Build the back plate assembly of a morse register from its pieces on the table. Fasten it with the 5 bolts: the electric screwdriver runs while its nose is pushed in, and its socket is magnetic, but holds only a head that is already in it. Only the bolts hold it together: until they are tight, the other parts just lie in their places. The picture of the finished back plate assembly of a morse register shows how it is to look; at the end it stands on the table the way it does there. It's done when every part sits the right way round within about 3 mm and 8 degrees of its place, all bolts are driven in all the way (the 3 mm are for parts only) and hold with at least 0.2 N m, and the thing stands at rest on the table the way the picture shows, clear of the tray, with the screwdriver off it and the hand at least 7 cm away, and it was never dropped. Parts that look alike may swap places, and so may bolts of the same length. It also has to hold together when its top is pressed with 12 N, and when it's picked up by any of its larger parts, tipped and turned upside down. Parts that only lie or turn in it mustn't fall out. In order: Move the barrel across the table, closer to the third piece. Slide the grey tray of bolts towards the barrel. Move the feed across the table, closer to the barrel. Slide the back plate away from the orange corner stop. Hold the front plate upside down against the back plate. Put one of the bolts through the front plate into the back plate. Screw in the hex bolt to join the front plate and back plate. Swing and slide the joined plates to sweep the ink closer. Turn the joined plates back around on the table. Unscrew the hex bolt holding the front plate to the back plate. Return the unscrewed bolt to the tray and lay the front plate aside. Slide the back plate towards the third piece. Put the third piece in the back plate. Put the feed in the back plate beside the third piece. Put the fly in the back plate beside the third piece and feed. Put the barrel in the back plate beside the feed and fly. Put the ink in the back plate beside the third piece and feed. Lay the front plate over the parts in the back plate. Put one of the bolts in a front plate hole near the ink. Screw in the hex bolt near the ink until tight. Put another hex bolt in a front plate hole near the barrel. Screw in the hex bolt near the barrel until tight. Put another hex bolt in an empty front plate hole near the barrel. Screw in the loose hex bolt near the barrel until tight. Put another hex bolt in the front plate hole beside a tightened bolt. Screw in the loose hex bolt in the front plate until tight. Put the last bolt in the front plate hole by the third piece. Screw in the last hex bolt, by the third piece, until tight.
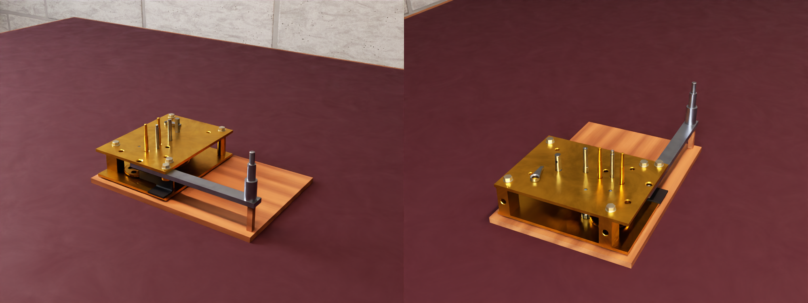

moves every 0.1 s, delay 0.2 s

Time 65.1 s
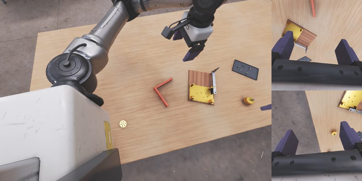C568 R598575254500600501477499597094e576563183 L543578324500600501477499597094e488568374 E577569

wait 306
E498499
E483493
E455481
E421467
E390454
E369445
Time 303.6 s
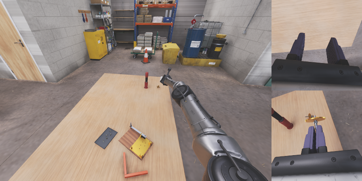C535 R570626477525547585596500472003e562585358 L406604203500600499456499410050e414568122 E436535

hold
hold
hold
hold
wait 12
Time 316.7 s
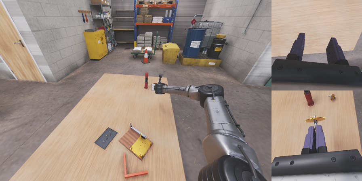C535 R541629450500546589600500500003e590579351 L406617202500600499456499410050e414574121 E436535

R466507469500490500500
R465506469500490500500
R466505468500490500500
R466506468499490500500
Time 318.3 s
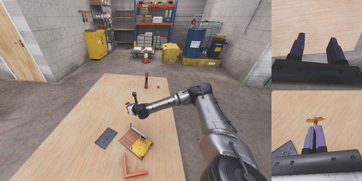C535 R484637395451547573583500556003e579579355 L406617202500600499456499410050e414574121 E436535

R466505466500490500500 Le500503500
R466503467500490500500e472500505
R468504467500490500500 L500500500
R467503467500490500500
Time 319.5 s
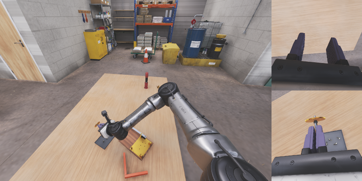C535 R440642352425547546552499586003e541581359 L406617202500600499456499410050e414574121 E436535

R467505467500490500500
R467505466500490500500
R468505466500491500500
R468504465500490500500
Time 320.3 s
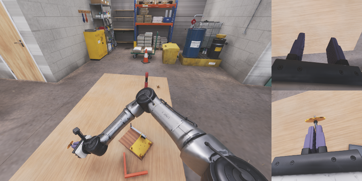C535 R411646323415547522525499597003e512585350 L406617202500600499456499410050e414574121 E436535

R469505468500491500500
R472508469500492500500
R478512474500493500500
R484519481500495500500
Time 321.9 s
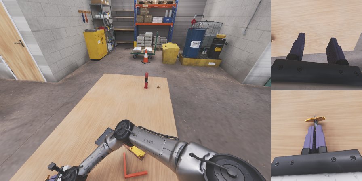C535 R385680296412547502502499600003e488613324 L406618202500600499456499410050e414575121 E436535

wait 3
R500501500
R500502500
R500503500
R500504500
R500504499
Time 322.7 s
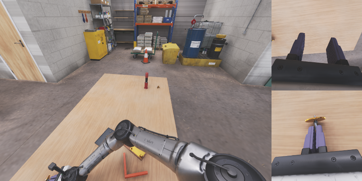C535 R385680296412547502502499600003e488614324 L406618202500600499456499410050e414575121 E436535

R500503499
hold
hold
hold
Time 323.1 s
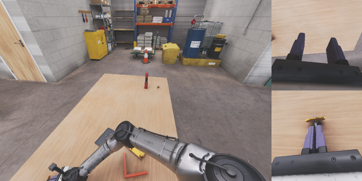C535 R385681296411546502502499600003e488615323 L406618202500600499456499410050e414575121 E436535

hold
hold
hold
R500502500500500499515
R500502500500500499513
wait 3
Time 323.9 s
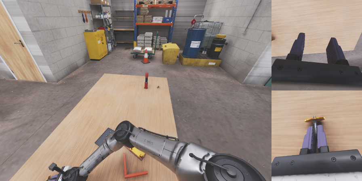C535 R385681297412547503503499600012e488614323 L406618202500600499456499410050e414575121 E436535

R503498496
R507493496499499500529
R510489499
R511487501
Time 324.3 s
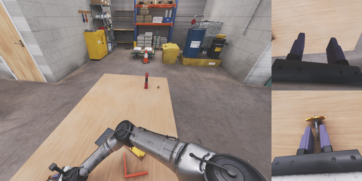C535 R386681296412547502502499600016e488614324 L406618202500600499456499410050e414575121 E436535

R511483501
R511478501e504479516
R509479501
R506484501
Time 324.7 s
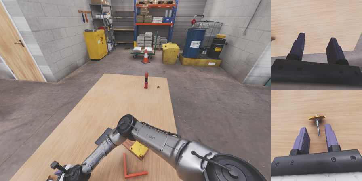C535 R391674296412547502502500600040e491610329 L406618202500600499456499410050e414575121 E436535

R503491500
hold
hold
hold
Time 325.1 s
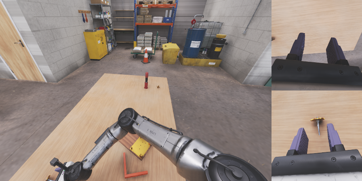C535 R393667296412547502502500600044e492603333 L406617202500600499456499410050e414574121 E436535

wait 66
R501495501500501500500
R503486502500503499500
R506476505500506498500
R509468507500509497500
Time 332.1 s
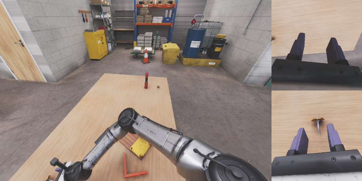C535 R394667296412547502502500600044e492602334 L406617202500600499456499410050e414574121 E436535

R514470512499513496500
R521480517498519495500
R528491520497524494500
R532498522496527493500
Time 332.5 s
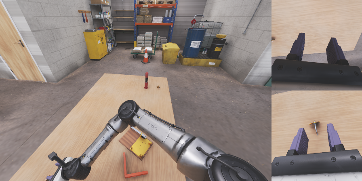C535 R398655300415550513515500599044e493592337 L406617202500600499456499410050e414574121 E436535

R534501524496528492500
R534502525496529492500
R534502525496529493500
R535502524495529494500e508500505
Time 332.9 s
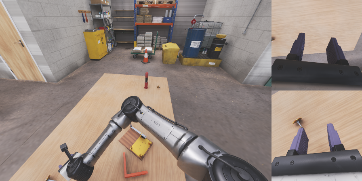C535 R411653309430560540550502586044e497590341 L406617202500600499456499410050e414574121 E436535

R536502524494529495500
R537502524493529495500
R538503524492529496500
R538501523492529497500
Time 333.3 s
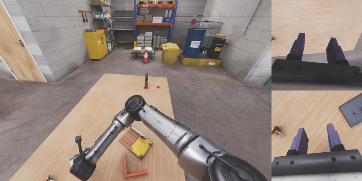C535 R426654319457569558581501558044e501591343 L406618202500600499456499410050e414575121 E436535

R536501522492529497500
R534502521492529498500
R534502520492529499500e521501510
R536502520492528500500
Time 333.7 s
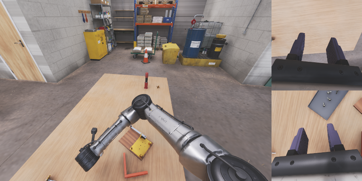C535 R442654329487578562598501520044e509592348 L406618202500600499456499410050e414575121 E436535

R536501520492528501500
R536501520492528502500
R535501520492528503500
R534501520492528503500
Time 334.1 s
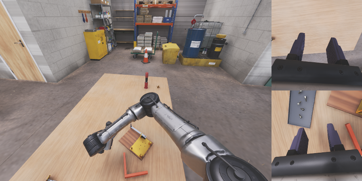C535 R457655337511585552597501478044e520593352 L406617202500600499456499410050e414574121 E436535

R533501520493528504500
R533500520494528505500
R533500519494528506500
R532502520495528506500
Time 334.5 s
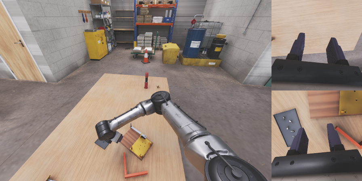C535 R471655346524591534580501440044e534593356 L406617202500600499456499410050e414575121 E436535

R531502521496528507500e537490503
R531501521496528507500
R530500520496528508500
R530500519497528508500
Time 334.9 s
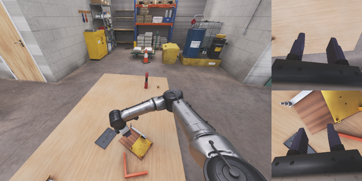C535 R485656354526595516548502412044e551590358 L406617202500600499456499410050e414575121 E436535

R530500519499528508500
R531501520500528508500
R532502521501528508500
R531501522501528508500
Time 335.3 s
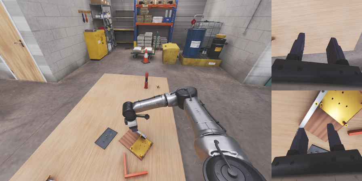C535 R498656363518598502507501400044e567586357 L406617202500600499456499410050e414575121 E436535

R529500520501526508500
R527499519502525508500
R522500515502520506500
R515501510501514504500
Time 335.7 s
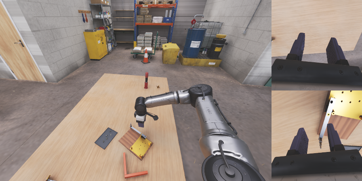C535 R511656372506600499467501406044e582580354 L406617202500600499456499410050e414575121 E436535

R508501505500508502500
R503500502
hold
R499500500500500500500
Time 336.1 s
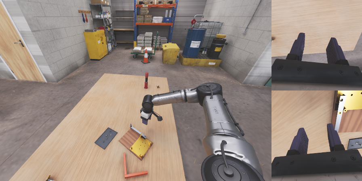C535 R518656376499600500446499416044e588577352 L406617202500600499456499410050e414575121 E436535

hold
R500500500
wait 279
R500500499
R497499491500501500500
R493499482500503500500
R488500472500505500500
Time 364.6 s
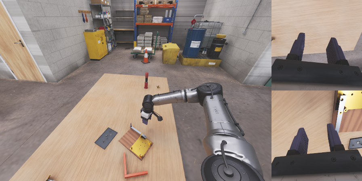C535 R518656376499600499446499416044e588577352 L406617202500600499456499410050e414575121 E436535

R485500465500506500500
R487500469500506500500
R492500479500504500500
R497499490500502500500
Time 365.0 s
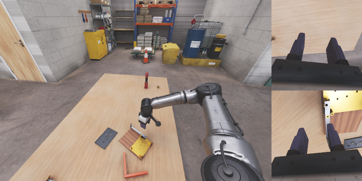C535 R513656365499600500440499420044e587577352 L406617202500600499456499410050e414575121 E436535

R499499496
hold
hold
hold
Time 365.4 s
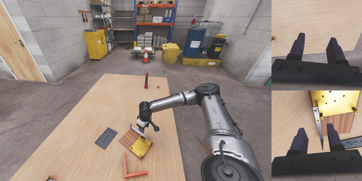C535 R511656360499600500437500422044e586578352 L406617202500600499456499410050e414575121 E436535

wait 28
R499501501500500500482
R495505505
R490510508
R485515512
R483517514
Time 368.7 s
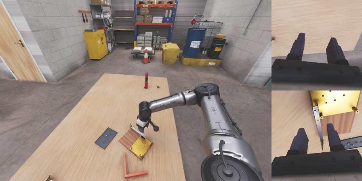C535 R511657360499600500437499422043e585579353 L406617202500600499456499410050e414575121 E436535

R484518513
R487517510
R491515507
R495513504
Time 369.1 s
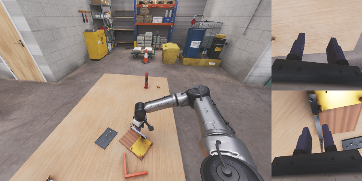C535 R504664366500600499437499422026e578584355 L406617202500600499456499410050e414575121 E436535

R498513502
R499513500e494502501
R500513499
R499513500
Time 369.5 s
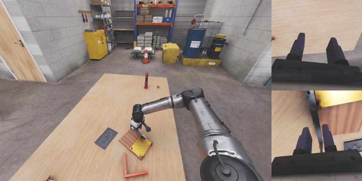C535 R501670368499600500437499422026e573587356 L406617202500600499456499410050e414575121 E436535

R499514500
R500512500
hold
hold
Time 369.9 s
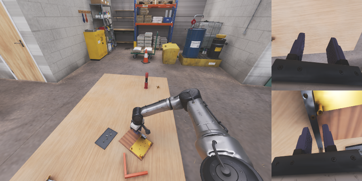C535 R501676368499600500437499422026e571589356 L406618202500600499456499410050e414575121 E436535

R500500500500500500474
hold
hold
hold
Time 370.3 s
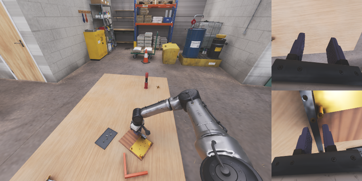C535 R501678368499600500437499422026e570590356 L406618202500600499456499410050e414575121 E436535

hold
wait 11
R503500501
R510499504500502500500
R519499508500503500500
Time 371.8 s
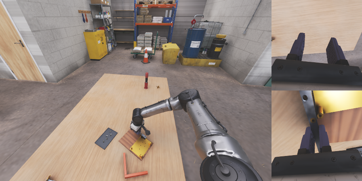C535 R501678368499600500437499422014e570590356 L406618202500600499456499410050e414575121 E436535

R526499512500504500500
R527499514500504500500
R528499514500504500500
R528498513501504499500
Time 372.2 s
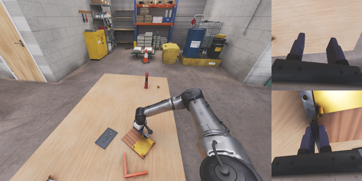C535 R507678370499600500434499425014e575588355 L406618202500600499456499410050e414575121 E436535

R528498513501504499500
R527498514500504500500
R527498513500504500500
R526498512500504500500
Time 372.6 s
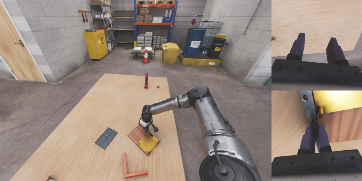C535 R518678376499600500429499430014e581584354 L406618202500600499456499410050e414575121 E436535

R527498512500503500500
R527498512500503500500
R527498513500504499500
R526499513500504499500
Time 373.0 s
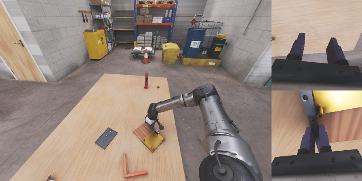C535 R529677381498600500424499435014e587580352 L406618202500600499456499410050e414575121 E436535

R525499512501504500500
R524499512501504500500e510497495
R522499510501503499500
R516499507
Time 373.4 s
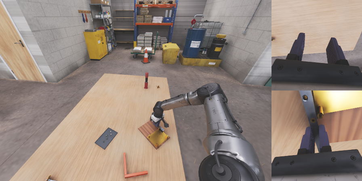C535 R540678386499600500420499441014e591577351 L406618202500600499456499410050e414575121 E436535

R509499504500500500500
hold
hold
hold
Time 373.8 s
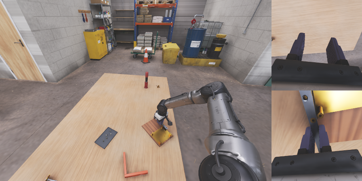C535 R547676388499600500418499443014e593575349 L406616202500600499456499410050e414574121 E436535

hold
hold
R500499501500500500514
R500499501500500500512
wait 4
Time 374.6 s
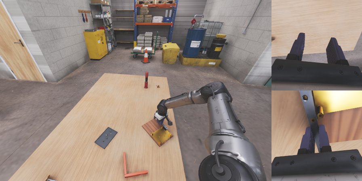C535 R547676389499600500418499443018e593575349 L406616202500600499456499410050e414574121 E436535

R499496499
R499488499
R500481500
R501478500
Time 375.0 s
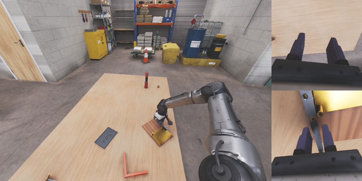C535 R547674388499600500418499443026e593574349 L406616202500600499456499410050e414574121 E436535

R503477497500500500518
R505477492e516489490
R509477486
R514478480
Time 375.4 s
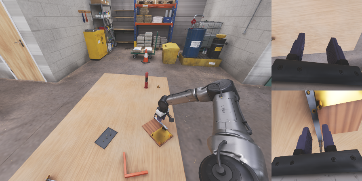C535 R548665388499600500418499443026e597570347 L406616202500600499456499410050e414574121 E436535

R514480480
R511485484
R506491490
R502496495
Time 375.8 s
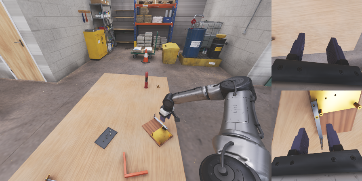C535 R553656380499600500418499443044e606563341 L406616202500600499456499410050e414574121 E436535

hold
R500500500
hold
hold
hold
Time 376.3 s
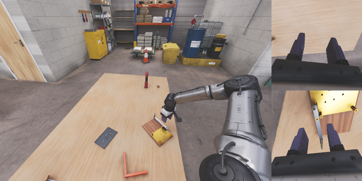C535 R554654378499600500418499443044e608560339 L406616202500600499456499410050e414574121 E436535

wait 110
R500498500500500500490
R501491500
R501483500
R500475500
R500468501
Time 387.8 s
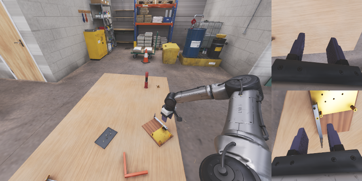C535 R554651378499600500418499443044e608560338 L406616202500600499456499410050e414574121 E436535

R500461501
R500460501
R500463501
R500470500e507496492
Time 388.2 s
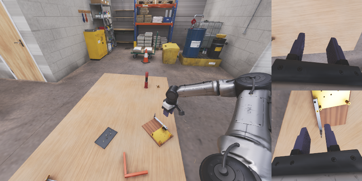C535 R554637378499600500418499443034e612555334 L406616202500600499456499410050e414574121 E436535

R500478500
R500487500
R500494500
hold
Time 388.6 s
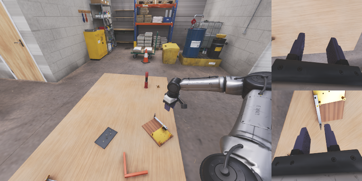C535 R554625378499600500418499443034e615553330 L406616202500600499456499410050e414574121 E436535

hold
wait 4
R498502500501499500500
R493504500501497501500
R486507499502495502500
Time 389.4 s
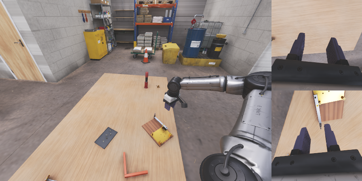C535 R554624378499600500418499443034e615553330 L406616202500600499456499410050e414574121 E436535

R479510498502493503500
R472514497503490505500
R464516495504488507500
R456517492505485509500
